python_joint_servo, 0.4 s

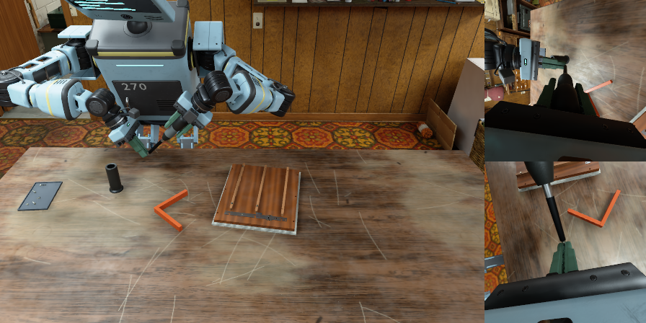R joints 118 25 -94 110 -92 55 1, 446 47 910, 4 52 -86, 100 -9 -1, 2. L joints 87 51 -43 112 -70 83 -130, 456 160 1006, -7 -70 -71, 7 71 -70, 36. Torso joints 386. Base. Camera 1488 387 1587, -83 -1 -56, -1 100 0
right.servo_j([2.058, 0.429, -1.645, 1.922, -1.613, 0.958, 0.016])
right.gripper.move(0.002)
left.servo_j([1.525, 0.896, -0.744, 1.957, -1.230, 1.446, -2.266])
left.gripper.move(0.036)
torso.move(0.386)
base.move(0.000, 0.000, 0.000)

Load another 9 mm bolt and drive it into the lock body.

right.servo_j([2.065, 0.417, -1.636, 1.915, -1.607, 0.962, 0.022])
right.gripper.move(0.000)
left.gripper.move(0.000)
